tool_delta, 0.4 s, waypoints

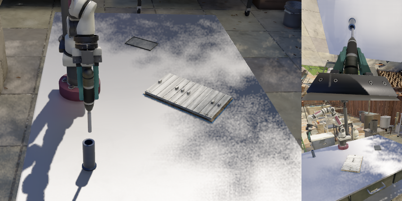R -136 646 969, 7 94 -32, 98 -1 19, 31. Camera 925, 4 56 83, 100 -7 0

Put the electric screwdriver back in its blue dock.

R519496572500499498469
